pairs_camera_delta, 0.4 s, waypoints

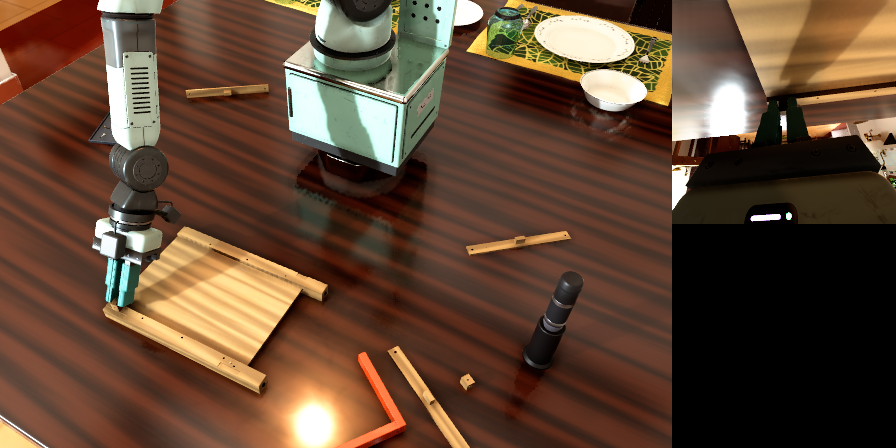R -356 118 968, -22 95 24, 92 28 -27, 13. Camera 813, 0 -70 -71

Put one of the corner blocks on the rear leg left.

position x=+0 y=+1 z=+1 rotation rx=+0.4 ry=+0.0 rz=+0.0 grip=+15
